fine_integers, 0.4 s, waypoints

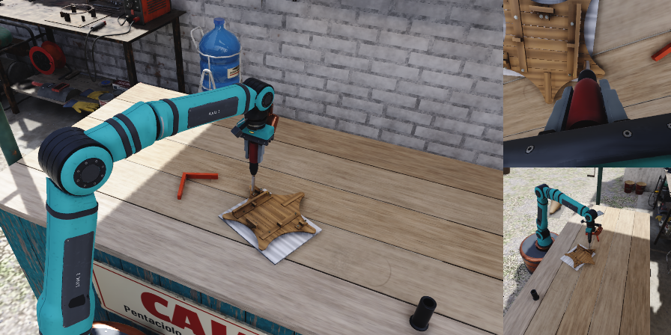R 727 -244 950, -1 0 -100, 8 100 0, 34. Base. Camera -267 -667 1732, 73 32 -61, 41 -91 2
72717,-24411,95017,-1277,-31287,-69,3413,0,0,0

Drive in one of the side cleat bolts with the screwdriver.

72719,-24404,95119,-1271,-31291,-69,2432,-1,-3,-1
